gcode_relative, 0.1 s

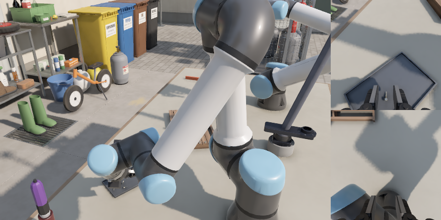R 219 -330 1023, -1 0 -100, 45 -89 -1, 30. L 502 419 811, 24 -62 -75, -94 -35 -1, 22. Camera 72 1046 1454, 34 -82 -47, -93 -38 -2

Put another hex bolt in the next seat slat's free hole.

T2 G91 G1 X-1.5 Y2.8 Z0.2 A-4.1 B-1.4 C0.6 S22.3
